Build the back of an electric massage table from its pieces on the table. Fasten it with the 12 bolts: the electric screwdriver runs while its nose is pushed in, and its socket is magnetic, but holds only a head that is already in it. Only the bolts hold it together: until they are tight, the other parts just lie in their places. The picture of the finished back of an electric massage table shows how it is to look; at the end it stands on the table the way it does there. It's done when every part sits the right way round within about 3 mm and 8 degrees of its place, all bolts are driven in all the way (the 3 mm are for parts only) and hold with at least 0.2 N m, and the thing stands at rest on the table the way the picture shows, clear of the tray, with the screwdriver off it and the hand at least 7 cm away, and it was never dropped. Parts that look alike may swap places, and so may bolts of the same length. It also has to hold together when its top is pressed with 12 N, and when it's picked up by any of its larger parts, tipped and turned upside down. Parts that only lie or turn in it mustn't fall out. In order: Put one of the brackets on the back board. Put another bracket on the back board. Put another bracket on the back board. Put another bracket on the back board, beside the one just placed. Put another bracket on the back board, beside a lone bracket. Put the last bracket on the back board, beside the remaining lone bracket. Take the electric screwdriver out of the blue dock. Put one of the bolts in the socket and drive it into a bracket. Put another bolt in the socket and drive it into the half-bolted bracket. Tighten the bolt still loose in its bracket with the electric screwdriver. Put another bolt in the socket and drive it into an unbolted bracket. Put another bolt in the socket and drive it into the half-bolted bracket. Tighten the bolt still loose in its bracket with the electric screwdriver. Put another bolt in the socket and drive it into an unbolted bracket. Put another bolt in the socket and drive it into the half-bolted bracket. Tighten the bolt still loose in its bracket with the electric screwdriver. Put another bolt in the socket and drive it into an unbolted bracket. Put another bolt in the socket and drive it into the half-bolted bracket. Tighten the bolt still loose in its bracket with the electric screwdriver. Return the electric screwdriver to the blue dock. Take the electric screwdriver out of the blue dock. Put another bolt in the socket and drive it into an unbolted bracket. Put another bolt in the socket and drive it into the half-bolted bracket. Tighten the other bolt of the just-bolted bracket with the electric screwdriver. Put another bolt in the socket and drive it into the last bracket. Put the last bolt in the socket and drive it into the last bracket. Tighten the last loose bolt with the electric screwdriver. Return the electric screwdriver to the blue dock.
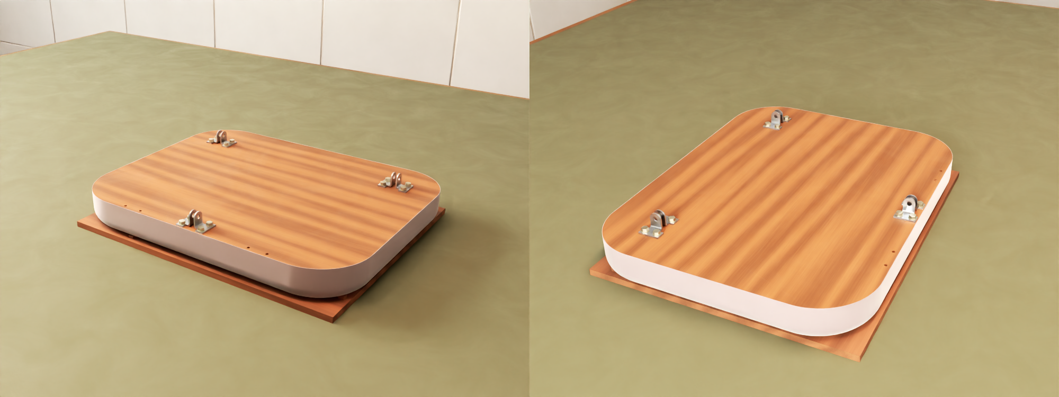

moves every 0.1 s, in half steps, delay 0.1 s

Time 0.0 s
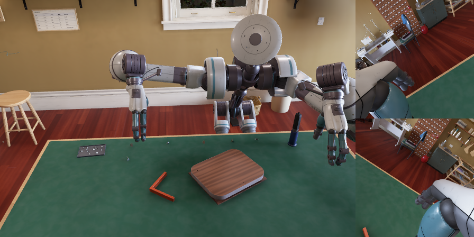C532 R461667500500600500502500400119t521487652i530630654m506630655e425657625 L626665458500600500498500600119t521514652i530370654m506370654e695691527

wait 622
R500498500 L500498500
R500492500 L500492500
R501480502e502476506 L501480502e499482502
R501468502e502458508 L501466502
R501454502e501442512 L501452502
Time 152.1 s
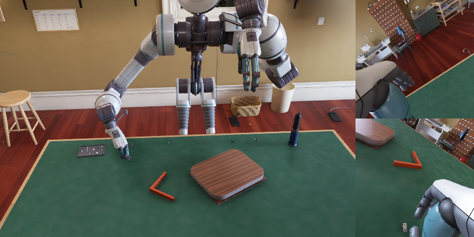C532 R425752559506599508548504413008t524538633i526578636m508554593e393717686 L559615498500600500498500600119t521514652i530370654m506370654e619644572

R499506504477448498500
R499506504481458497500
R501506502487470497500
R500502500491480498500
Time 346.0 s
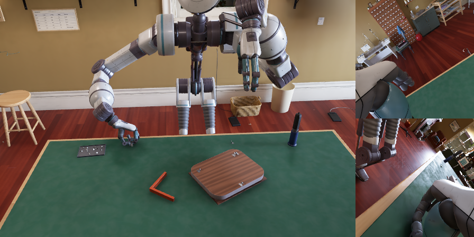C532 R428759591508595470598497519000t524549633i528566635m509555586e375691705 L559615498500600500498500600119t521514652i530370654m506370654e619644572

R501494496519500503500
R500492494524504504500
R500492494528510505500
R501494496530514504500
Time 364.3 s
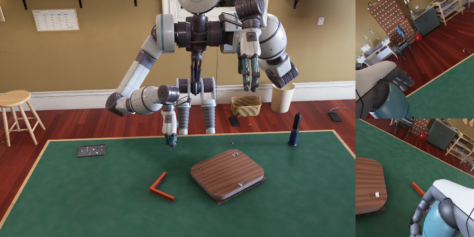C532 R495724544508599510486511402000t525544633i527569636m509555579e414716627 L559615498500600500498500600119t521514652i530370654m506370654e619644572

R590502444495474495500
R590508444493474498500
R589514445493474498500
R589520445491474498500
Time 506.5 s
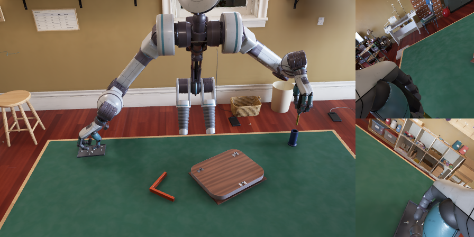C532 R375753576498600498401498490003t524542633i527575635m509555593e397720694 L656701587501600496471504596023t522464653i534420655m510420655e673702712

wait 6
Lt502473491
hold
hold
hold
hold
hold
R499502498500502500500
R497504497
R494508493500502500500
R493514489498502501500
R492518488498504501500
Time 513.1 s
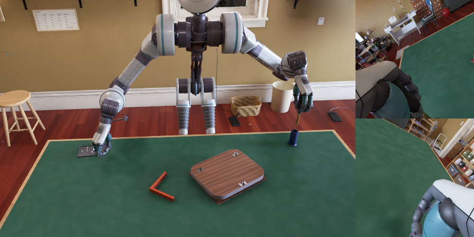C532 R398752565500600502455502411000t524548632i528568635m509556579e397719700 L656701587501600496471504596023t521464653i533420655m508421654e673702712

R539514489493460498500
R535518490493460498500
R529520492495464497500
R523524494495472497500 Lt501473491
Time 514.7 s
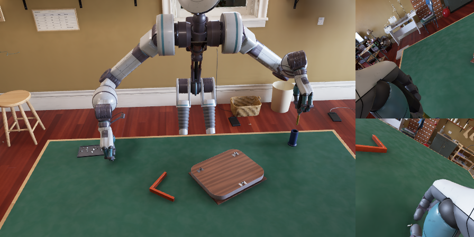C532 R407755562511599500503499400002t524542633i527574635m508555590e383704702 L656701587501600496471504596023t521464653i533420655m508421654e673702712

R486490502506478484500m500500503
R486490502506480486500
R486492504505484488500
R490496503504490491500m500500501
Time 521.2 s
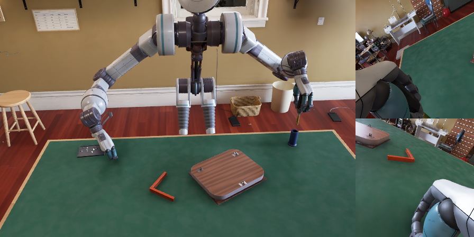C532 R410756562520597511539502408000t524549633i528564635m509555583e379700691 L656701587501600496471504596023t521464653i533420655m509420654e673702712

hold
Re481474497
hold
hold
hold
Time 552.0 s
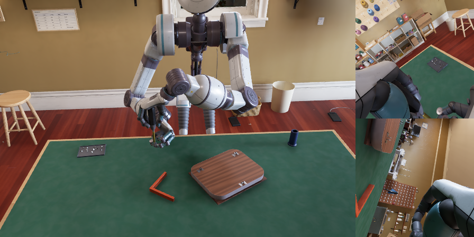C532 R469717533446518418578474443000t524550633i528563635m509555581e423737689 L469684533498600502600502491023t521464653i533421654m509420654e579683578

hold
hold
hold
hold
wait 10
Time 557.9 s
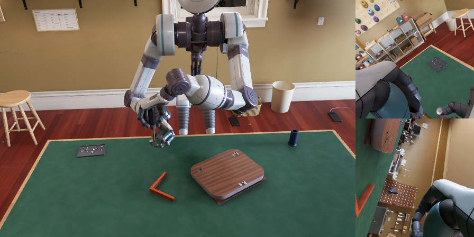C532 R469717533446518418578474443000t524550633i528563635m509555581e423737689 L469684533498600502600502491023t521464653i533421654m509420654e579683578

hold
hold
hold
hold
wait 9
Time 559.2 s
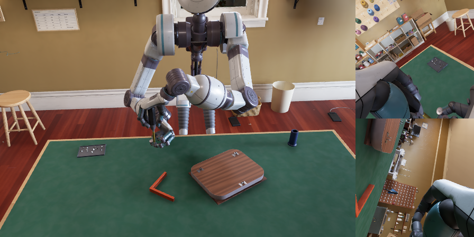C532 R469717533446518418578474443000t524550633i528563635m509555581e423737689 L469684533498600502600502491023t521464653i533421654m509420654e579683578

hold
hold
hold
hold
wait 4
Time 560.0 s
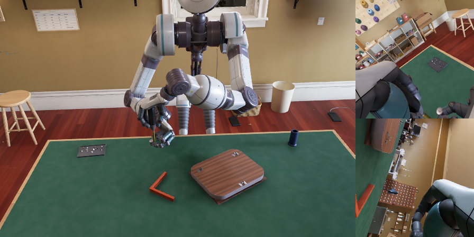C532 R469717533446518418578474443000t524550633i528563635m509555581e423737689 L469684533498600502600502491023t521464653i533421654m509420654e579683578

hold
hold
hold
hold
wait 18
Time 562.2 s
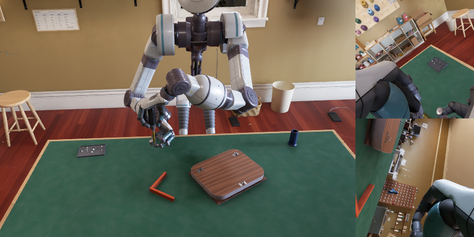C532 R469717533446518418578474443000t524550633i528563635m509555581e423737689 L469684533498600502600502491023t521464653i533421654m509420654e579683578

hold
hold
hold
hold
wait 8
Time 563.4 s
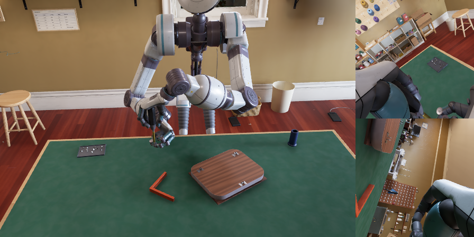C532 R469717533446518418578474443000t524550633i528563635m509555581e423737689 L469684533498600502600502491023t521464653i533421654m509420654e579683578

hold
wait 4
R501500502 L501496502500498500500
R504500507t500501499i500501500m500500502 L502488501500496500500
R506500515501500502500t500497499i499506500m500498505 L504474501499494498500
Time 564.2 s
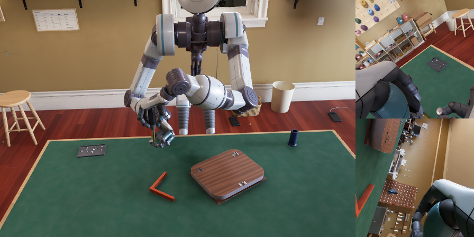C532 R469717533446518418578474443000t524550633i528563635m509555581e423737689 L469684533498600502600502492023t521464653i533421654m509420654e579683578

R503498526507502504500t500493501i499511501m500497507 L514454496501490498500
R493496533514504506500t500493501m500500508 L521438492501484498500e524456481
R473496537528506511500m500501506 L538426486501478498500e549440474
R454500537540510518500m500501504 L553420483501476498500
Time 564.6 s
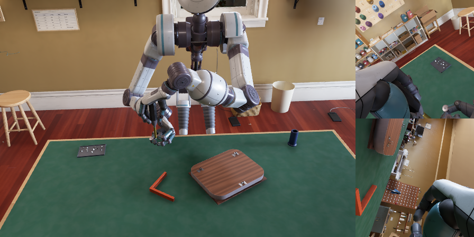C532 R468717539444522420578480440000t524543634i527574636m509553590e415733689 L472675532500600502600500500023t521464653i533421654m509420654e583675574

R432508533551510521500 L570428477501474498500e566444484
R419514529560510523500 L577438471501474498500e580438488
R411518524566508521500 L588450465501474498500
R413524524569506518500 L592464466501476498500
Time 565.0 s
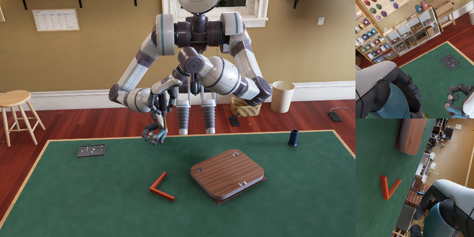C532 R456719545436536432575510435002t524542634i527575636m509554592e399722681 L484662528501600503599498516023t521464653i533421654m509420654e594666572

R409526523571502516500 L596478465501476498500
R405524524572498511500 L596484463499476498500
R402524527570492506500 L596494465499474498500
R400524529568490500500e450426470 L597498467500474500500
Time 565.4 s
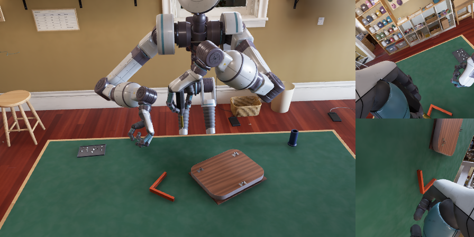C532 R437725551430555454572548449002t524542634i527575636m509554592e384705668 L503657521502600504594497533023t521464653i533421654m509420654e608663573

R398526528567486494500 L601508466500476500500e573502524
R395530527565484488500 L602516464499478498500
R393530527561480481500e467444494 L600522462499476498500
R391534528557478472500 L596530463500476500500
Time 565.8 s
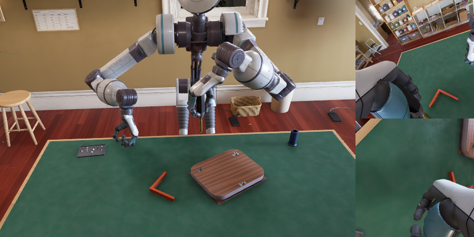C532 R417731558436572475576562483002t524542634i527575636m509554592e374690665 L524658514501600504587497549023t521464653i533421654m509420654e623664578

R391536528548474464500 L590540467500478500500
R391538526543472459500e489478499 L587546470499478498500e545536537
R394544529535468453500 L582554473498478499500
R398550528527468449500 L576562475498478499500
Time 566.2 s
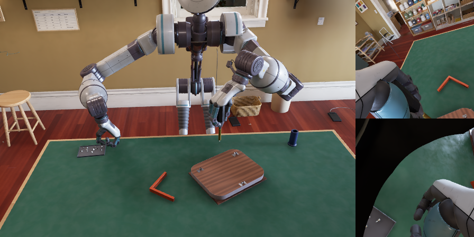C532 R394740566461592495590539522002t524542634i527575636m509554592e369682666 L545668506501600504576497564023t521464653i533421654m509420654e636671587

R412548526518472452500 L568572475498478501500
R429544520513476457500e504498476 L558582478498478501500
R448534514507482467500e499488473 L551590482498478501500
R465524508504490478500e499488480 L546592485496478501500
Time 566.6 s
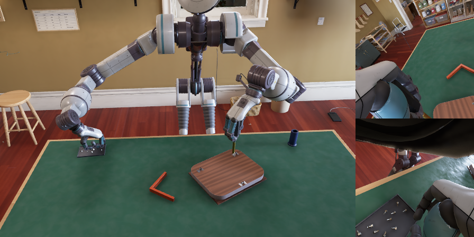C532 R380749571492600501591507541002t524542634i527575636m509554592e370683663 L557681501500600503567498574023t521464653i533421654m509420654e642677593

R483514505501496489500 L539596489496480501500
L531596492496480501500
L521588494496482501500
L514578496496484501500
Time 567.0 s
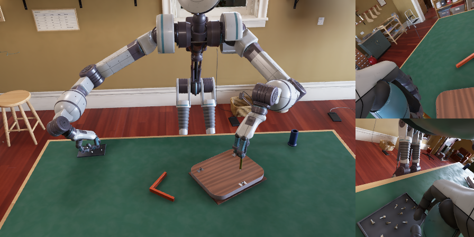C532 R376752572503600503589496545002t524542634i527575636m509554592e370681660 L565701498498600501555500584023t521464653i533421654m509420654e647686602

L507558496498488501500
L503540497498492501500
L501518498
hold
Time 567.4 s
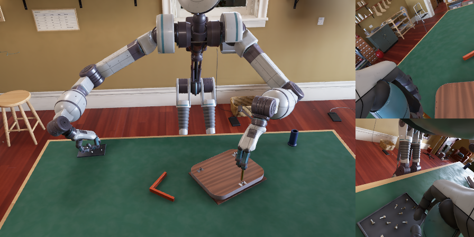C532 R376752572502600503589497545002t524542634i527575636m509554592e370681661 L567714497497600500547501588023t521464653i533421654m509420654e647693607

hold
hold
hold
hold
hold
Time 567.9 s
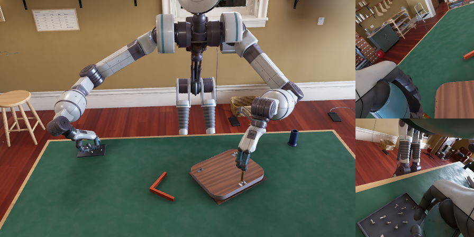C532 R376752572502600503589497545002t524542634i527575636m509554592e370681661 L567715497497600499547502588023t521464653i533421654m509420654e647693607

hold
hold
hold
hold
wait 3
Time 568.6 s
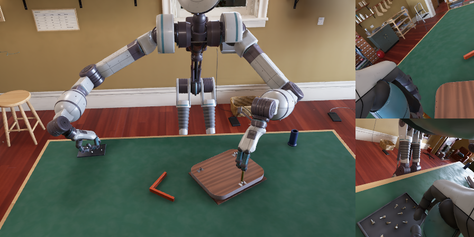C532 R376752572502600503589497545002t524542634i527575636m509554592e370681661 L567715497497600499547502588023t521464653i533421654m509420654e647693607

hold
hold
hold
hold
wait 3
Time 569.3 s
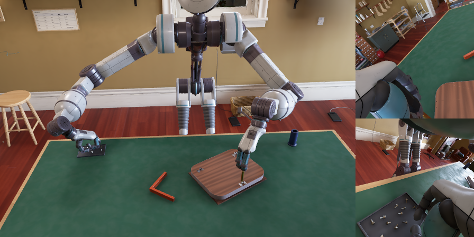C532 R376752572502600503589497545002t524542634i527575636m509554592e370681661 L567715497497600499547502588023t521464653i533421654m509420654e647693607

hold
hold
hold
hold
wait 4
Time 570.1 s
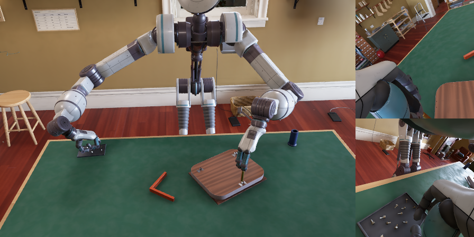C532 R376752572502600503589497545002t524542634i527575636m509554592e370681661 L567715497497600499547502588023t521464653i533421654m509420654e647693607

hold
hold
hold
hold
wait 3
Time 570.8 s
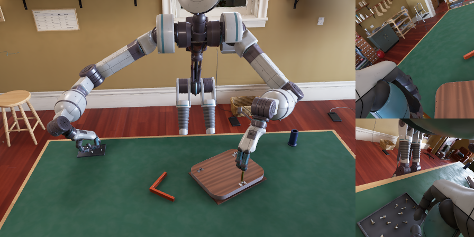C532 R376752572502600503589497545002t524542634i527575636m509554592e370681661 L567715497497600499547502588023t521464653i533421654m509420654e647693607

hold
hold
hold
hold
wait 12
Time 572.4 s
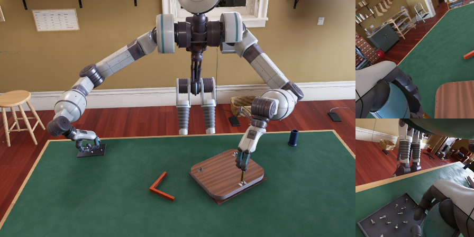C532 R376752572502600503589497545002t524542634i527575636m509554592e370681661 L567715497497600499547502588023t521464653i533421654m509420654e647693607

hold
hold
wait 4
R501500502 L501498502
R499502504 L501500502
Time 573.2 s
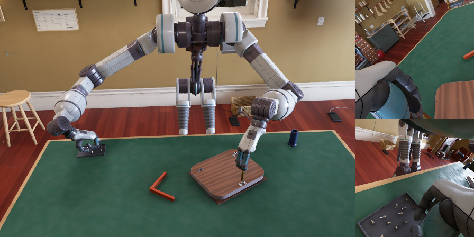C532 R376752572502600503589497545002t524542634i527575636m509554592e370681661 L567715497497600499547502588023t521464653i533421654m509420654e647693607

R500504506 L501502502
R499510511500498500500 L501506502
R500514515500496500500 L501512502
R500520516 L501514502
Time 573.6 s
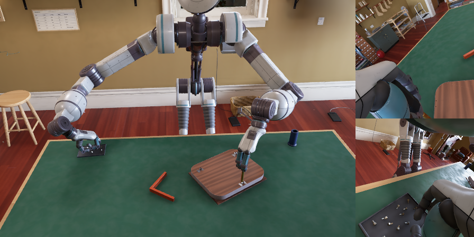C532 R376754574502600503589497546002t524542634i527575636m509554592e369681662 L568717498497600499547502588023t521464653i533421654m509420654e647694608

R502522514500498500500 L501514502
R501522512500498500500 L501510502
R500518508 L501506502
R501512502 L500502500
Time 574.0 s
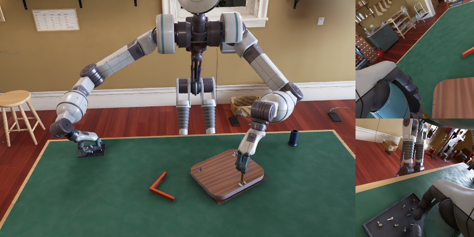C532 R376758576502600503588497547002t524542634i527575636m509554592e369682663 L568720498497600499547502588023t521464653i533421654m509420654e647695609

R500508500t500503500i500498500
Rt500506500i500495500
L500498500
R500504500t500504500i500495500
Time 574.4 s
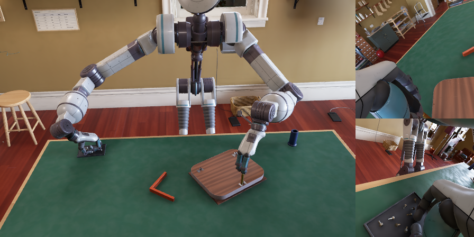C532 R376759576502600503588497547000t524547633i527570635m509554592e370682663 L568720498497600499547502588023t521464653i533421654m509420654e647695609

Rt500503500i501496501
Rt500499499i500499500
Rt500501498i500498498m500500498
Rt500503497i500497497m500499496
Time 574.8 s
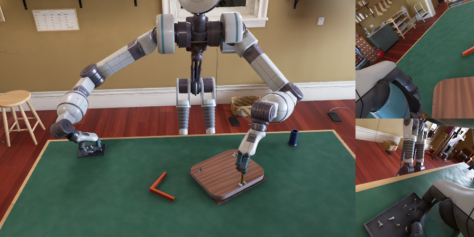C532 R376759576502600503588497547000t524547633i527569635m509554592e370683663 L568720498497600499547502588023t521464653i533421654m509420654e647695609

Rt501504498
Ri501497499m500500496
Rm500500496
Rm500500496
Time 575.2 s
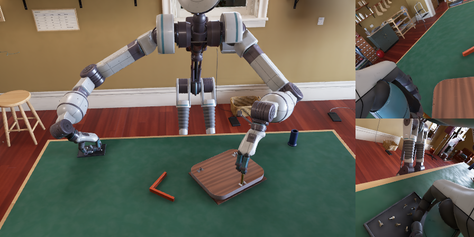C532 R376759576502600503588497547000t525548632i528569634m509553587e370683663 L568720498497600499547502588023t521464653i533421654m509420654e647695609

Rm500500496
Rm500500496e517530502 Le471534506
Rm500500496
Rt500503499m500501497 L499502502502500499500
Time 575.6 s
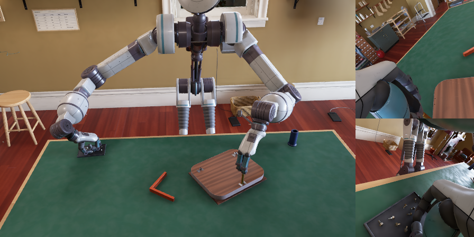C532 R376759576502600503588497547000t525548632i528568634m509553581e372686664 L567720498497600500547502588023t521464653i533421654m509420654e644700610

L502496499
Rm500502498
hold
hold
